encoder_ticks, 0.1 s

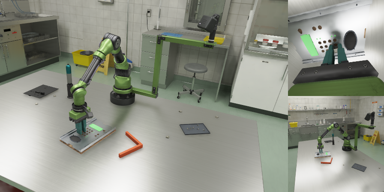R joints -12 39 -15 96 -2 56 78, 455 2 34, -1 0 -100, 98 -21 -1, 16. Camera 1200 601 703, -84 -31 -44, -38 92 7
1916,2488,1874,3135,2023,2681,2938,16

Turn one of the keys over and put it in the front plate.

1919,2491,1875,3137,2026,2675,2937,13
